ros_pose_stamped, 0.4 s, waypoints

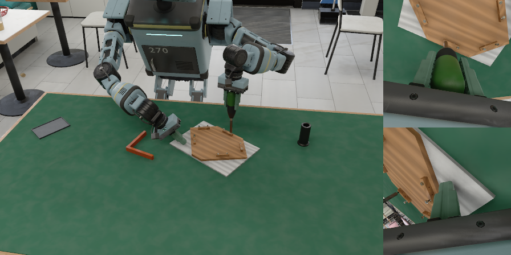R 555 152 781, -9 64 -76, 11 -76 -65, 0. L 484 343 931, 10 -3 -99, -36 -93 0, 36. Base. Camera 1769 449 1752, -79 -17 -59, -18 98 -4
right_pose: {position: {x: 0.5546, y: 0.1517, z: 0.7809}, orientation: {x: -0.937, y: -0.066, z: 0.025, w: 0.343}}
right_gripper: {position: 0.0000}
left_pose: {position: {x: 0.4839, y: 0.3427, z: 0.9308}, orientation: {x: 0.982, y: -0.183, z: 0.050, w: 0.007}}
left_gripper: {position: 0.0359}
base: {forward: 0.0000, left: 0.0000, turn_left: 0.000}

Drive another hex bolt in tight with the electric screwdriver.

right_pose: {position: {x: 0.5539, y: 0.1512, z: 0.7749}, orientation: {x: -0.938, y: -0.065, z: 0.027, w: 0.339}}
left_pose: {position: {x: 0.4850, y: 0.3432, z: 0.9246}, orientation: {x: 0.982, y: -0.183, z: 0.049, w: 0.006}}
left_gripper: {position: 0.0226}
base: {forward: 0.0000, left: 0.0001, turn_left: 0.000}
